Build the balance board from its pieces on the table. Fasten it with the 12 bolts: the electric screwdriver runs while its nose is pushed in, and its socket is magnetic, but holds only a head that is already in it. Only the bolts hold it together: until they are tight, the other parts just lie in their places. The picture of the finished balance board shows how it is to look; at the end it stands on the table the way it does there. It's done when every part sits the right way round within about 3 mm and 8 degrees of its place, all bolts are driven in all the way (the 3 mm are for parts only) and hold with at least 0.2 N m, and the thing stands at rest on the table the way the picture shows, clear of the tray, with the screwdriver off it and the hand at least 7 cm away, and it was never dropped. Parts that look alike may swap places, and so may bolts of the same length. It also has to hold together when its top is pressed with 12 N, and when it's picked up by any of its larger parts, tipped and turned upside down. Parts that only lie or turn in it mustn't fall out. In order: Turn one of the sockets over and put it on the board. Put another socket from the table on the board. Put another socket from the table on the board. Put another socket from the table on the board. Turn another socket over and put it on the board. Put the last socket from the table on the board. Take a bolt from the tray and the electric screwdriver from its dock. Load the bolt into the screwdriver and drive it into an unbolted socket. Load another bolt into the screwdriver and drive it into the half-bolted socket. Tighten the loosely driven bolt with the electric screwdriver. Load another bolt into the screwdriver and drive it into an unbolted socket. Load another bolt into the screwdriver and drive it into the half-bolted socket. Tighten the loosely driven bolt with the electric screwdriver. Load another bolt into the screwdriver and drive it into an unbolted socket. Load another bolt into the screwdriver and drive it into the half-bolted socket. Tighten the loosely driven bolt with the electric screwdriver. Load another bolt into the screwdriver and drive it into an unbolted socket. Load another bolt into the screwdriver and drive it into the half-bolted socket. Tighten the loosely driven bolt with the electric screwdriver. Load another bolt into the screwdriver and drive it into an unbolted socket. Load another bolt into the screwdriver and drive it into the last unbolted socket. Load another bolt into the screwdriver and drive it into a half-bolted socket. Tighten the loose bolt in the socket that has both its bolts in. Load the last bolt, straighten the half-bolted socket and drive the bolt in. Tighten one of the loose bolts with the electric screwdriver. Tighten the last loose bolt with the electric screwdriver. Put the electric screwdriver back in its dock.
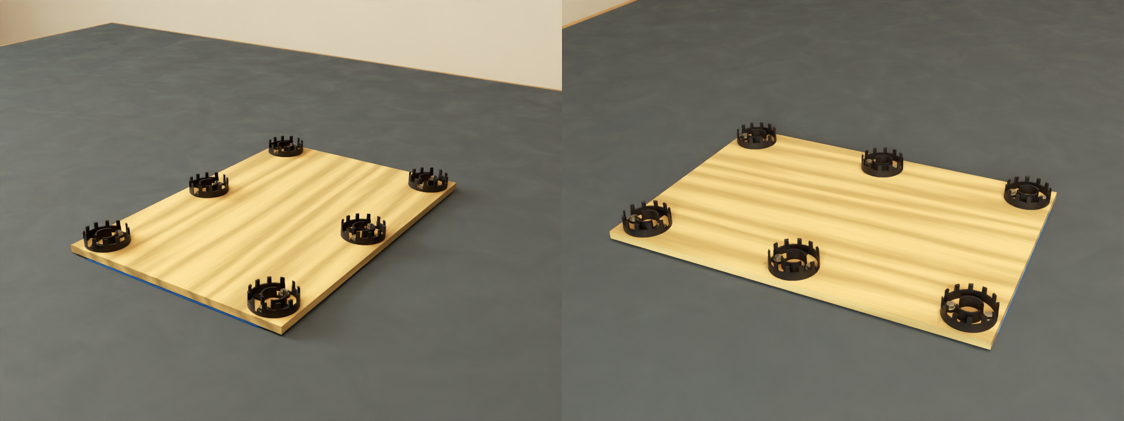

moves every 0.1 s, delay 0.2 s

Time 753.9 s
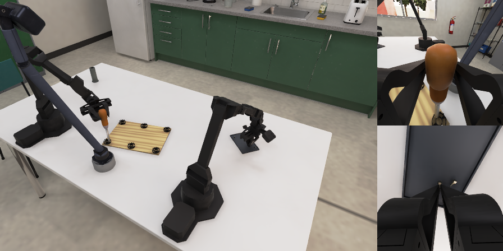C538 R583716480504600503576495565002 L403677478559523423421496439037

L499492499
L499494499
L498495499
L498495499
L498496498
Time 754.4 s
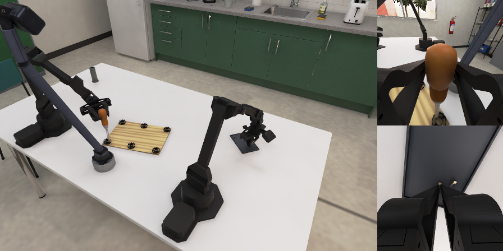C538 R583716480504600503576495565002 L403677478560523423421497438037

hold
L500496498
hold
L500496498
hold
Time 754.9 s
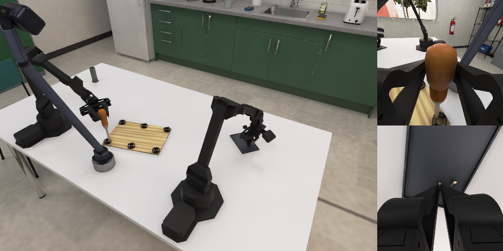C538 R583716480504600503576495565002 L402677478560522423422498438037

hold
hold
hold
hold
hold
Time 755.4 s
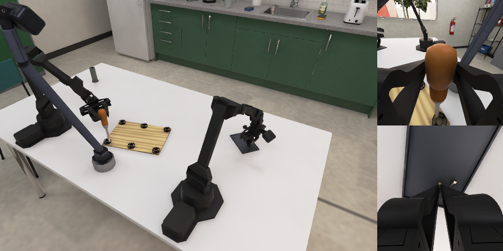C538 R583716480504600503576495565002 L402677478560522423422497438037

hold
hold
hold
hold
hold
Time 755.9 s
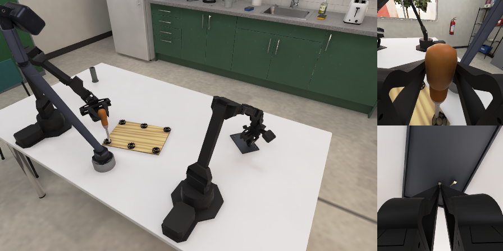C538 R583716480504600503576495565002 L402677478560522423422497438037

hold
hold
hold
hold
hold
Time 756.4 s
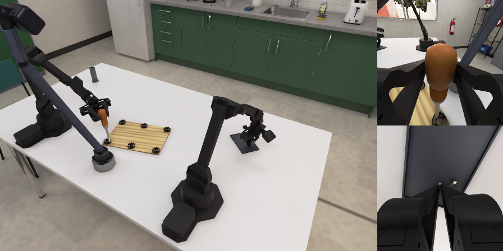C538 R583716480504600503576495565002 L402677478560522423422497438037

hold
hold
hold
L502493499
L506488500
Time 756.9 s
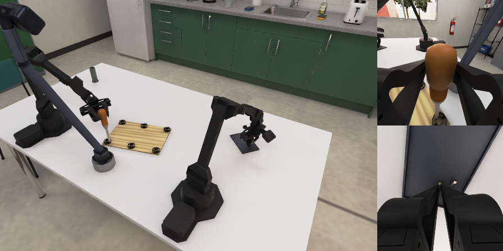C538 R583716480504600503576495565002 L402677478560522423422497438037

L508486501
L509484501
hold
hold
L504488500
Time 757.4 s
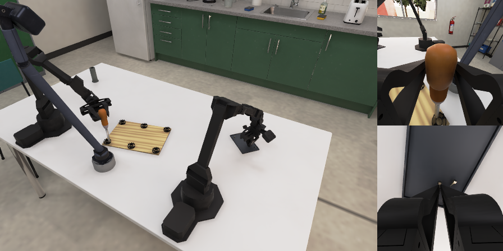C538 R583716480504600503576495565002 L403677478559523423421496439037

L500491499
L498494499
L497497499
L497497498
L498496497
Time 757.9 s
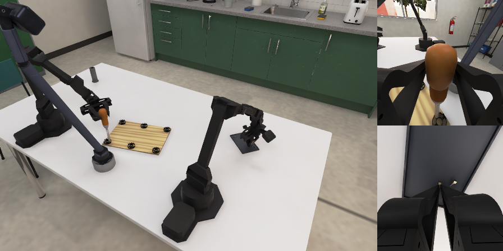C538 R583716480504600503576495565002 L403676478559523423421496438037

L499497497
L499497497
hold
hold
hold
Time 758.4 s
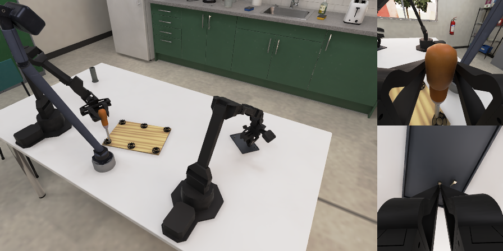C538 R583716480504600503576495565002 L403677478560522423422497438037

hold
hold
hold
hold
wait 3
L499496498
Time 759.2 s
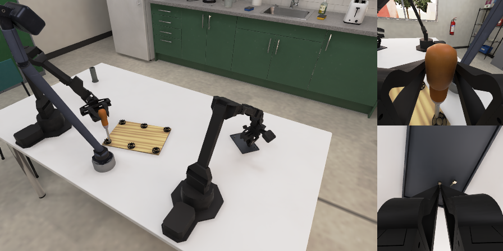C538 R583716480504600503576495565002 L402677478560522423422497438037

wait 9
L502493499
L506488499
L507486500
L505485500
hold
L503485501
L501488500
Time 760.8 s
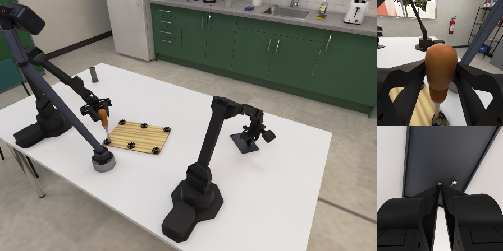C538 R583716480504600503576495565002 L403677478559523423421496439037

L499492499
L498494498
hold
L498495497
L498496497
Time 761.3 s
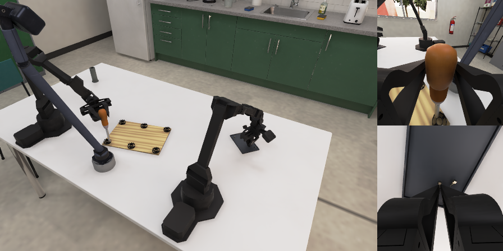C538 R583716480504600503576495565002 L403677478560523423421497438037

hold
L499496498
hold
L500496497
hold
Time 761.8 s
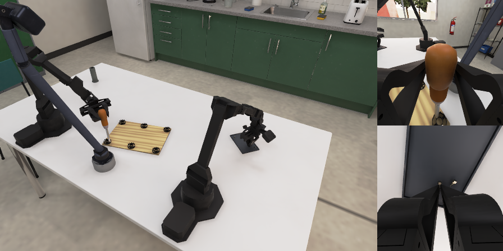C538 R583716480504600503576495565002 L402677478560522423422497438037

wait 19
R502496501 L499496497
R504487504502500498500 L499498497
R505477507503500497500 L498500498500501499500
R504468510 L497503498500501500500
R501460514505500496500 L497506498501501501500
R493456519506498496500 L497509498501501502500
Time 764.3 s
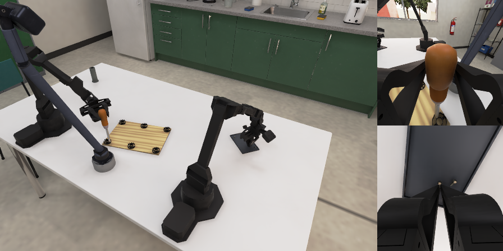C538 R583715479504600502576496565002 L403677478560522423422497438037

R483457526507497497500 L496510498
R471462535508495498500 L496510499
R462469543510493499500 L495509499
R453480549510492501500 L495509499
R447488552510491502500
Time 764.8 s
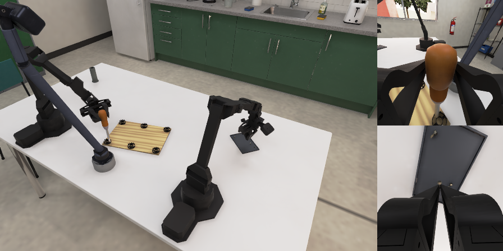C538 R577706485504600505574494567002 L402678478560522423422497438037

R442490551510491502500 L496509498
R438490548510491503500
R435491545509492504500
R433492542509492504500
R432493538508492504500 L496509498
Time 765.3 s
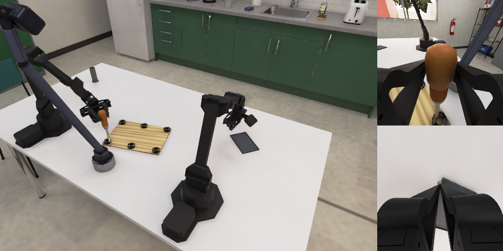C538 R555704502498599515566490575002 L402678478560521423422497438037

R431494535508492505500
R431494531508492505500
R430494527508492506500 L496509498
R428492524508492506500
R425492520507492507500 L496509499
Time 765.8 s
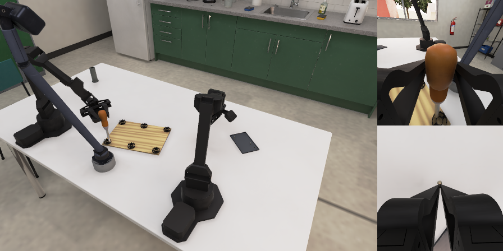C538 R529705514490597522558488580002 L402678478560521423422497438037

R422492515506492507500
R421492512506493507500
R420491508506493507500
R420490504506493507500 L496509498
R421491499505492508500 L496509499
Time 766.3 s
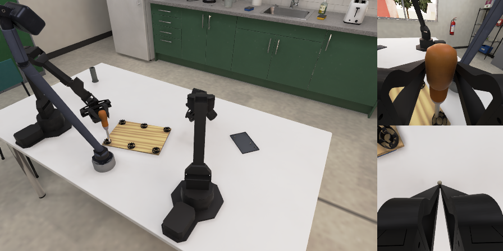C538 R503704519480594526551488585002 L402679478560521423422497438037

R422492494504492508500
R422491489503493508500 L496509499
R422490485502493508500 L496509499
R422490480502493508500
R423491477502493509500 L495509499
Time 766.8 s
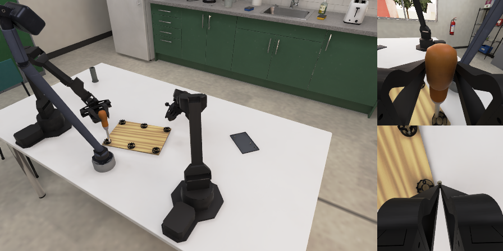C538 R471703518467590528542488590002 L402679478560521423422497438037

R426490473501493509500
R429490469501493509500 L496509499
R433491467500494508500 L496509499502501503500
R436493467500494508500
R440496471500495507500
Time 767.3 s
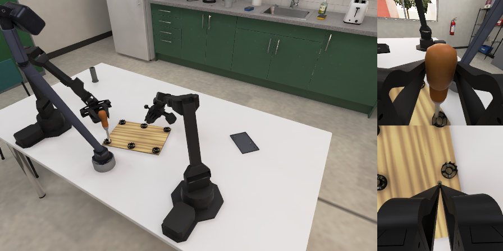C538 R442701508455586524534492594002 L402679478560521423422497438037

R446502476500496506500
R454510484500497504500
R461514493501497504500
R469513501
R477511505
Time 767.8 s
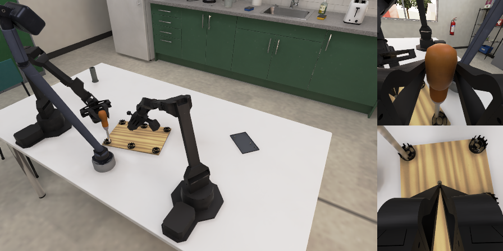C538 R422705497449584519528495596002 L402679478560521423422497438037

R484507506
R489503505
R492500503502499501500
R495499501
R495498500501499500500
